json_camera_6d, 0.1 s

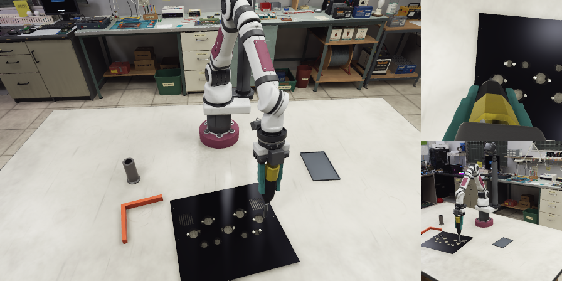R 158 126 685, 8 88 47, -97 17 -15, 33. Camera 675, -3 -78 -62
{"arm": {"position": [0.158, 0.126, 0.685], "rotation": [0.211, 0.448, -0.869, -0.974, 0.166, -0.151], "gripper": 0.033}}

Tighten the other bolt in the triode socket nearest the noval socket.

{"arm": {"position": [0.158, 0.128, 0.687], "rotation": [0.211, 0.447, -0.869, -0.974, 0.167, -0.151], "gripper": 0.000}}
